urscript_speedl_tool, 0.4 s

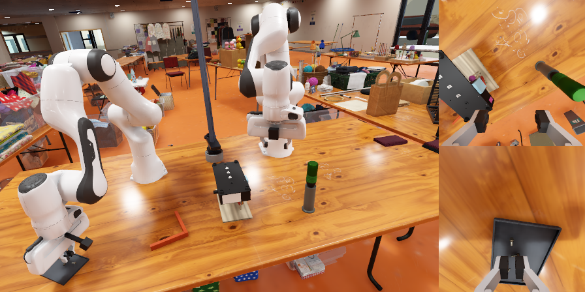R -529 610 549, -1 100 0, -22 0 -98, 9. L 175 390 797, 2 100 2, 93 -1 -36, 60. Camera 651, -3 43 90, 100 7 0

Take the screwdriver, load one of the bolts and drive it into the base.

speedl(in_tool([0.000, 0.000, 0.000, 0.00, 0.00, 0.00]), a=5) # right
rq_move(225) # right
speedl(in_tool([-0.012, 0.211, -0.014, 0.03, -0.03, -0.78]), a=5) # left
rq_move(63) # left
